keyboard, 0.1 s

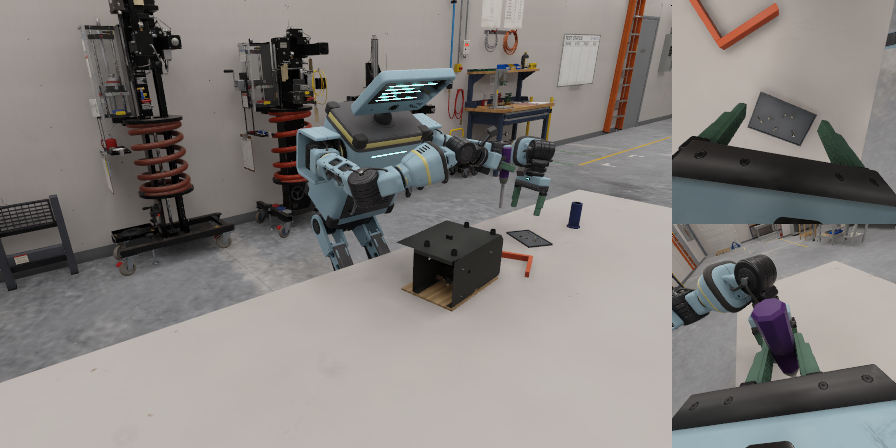R 546 315 1327, 86 38 35, 38 0 -92, 29. L 667 489 1420, -16 99 -6, -34 0 94, 100. Base. Camera 624, -1 35 94, 100 4 0

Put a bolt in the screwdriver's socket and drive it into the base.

R> x29 L> d3 f5 w3 i1 l2
